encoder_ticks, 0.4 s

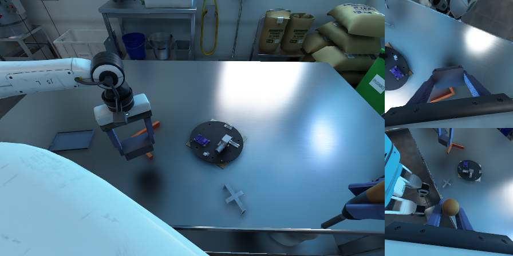R joints 104 63 -96 120 -65 67 147, 393 -138 1009, 2 51 -86, 100 -5 0, 34. L joints 37 85 -46 125 -98 85 -81, 332 376 870, 0 0 -100, -86 50 0, 86. Torso joints 356. Base. Head 33 47. Camera 137 42 1324, 57 37 -74, 54 -84 0
3226,2761,961,3409,1305,2806,3718,34,2471,3015,1525,3473,929,3019,1125,86,356,0,0,2048,2420,2588

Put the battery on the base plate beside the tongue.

3239,2707,946,3382,1314,2797,3711,0,2446,3100,1513,3500,956,2948,1130,76,355,0,0,2050,2419,2588
